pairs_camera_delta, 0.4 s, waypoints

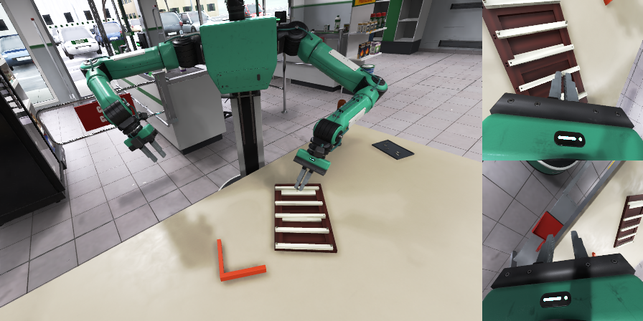R -322 -16 915, 51 72 48, 86 -43 -27, 33. L 204 90 821, -39 89 23, -81 -45 37, 6. Base. Camera 643, -11 -83 -55

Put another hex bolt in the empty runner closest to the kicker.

R: position x=-1 y=+0 z=+0 rotation rx=+0.0 ry=+0.0 rz=-0.1 | L: position x=-72 y=+43 z=-21 rotation rx=-10.7 ry=+11.7 rz=-0.1 grip=-1
